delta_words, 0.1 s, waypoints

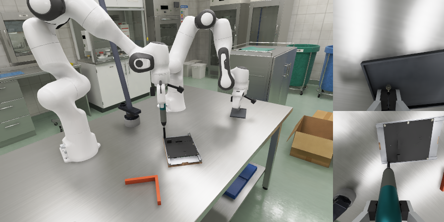R -41 361 907, -1 100 0, 2 0 -100, 31. L 470 569 1269, 0 100 0, -52 0 -85, 2. Camera 585, -2 41 91, 100 5 0

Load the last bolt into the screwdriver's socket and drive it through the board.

R left 1 down 3 tipaway 0 close 31 L right 1 up 26 near 4 tipaway 0 close 1
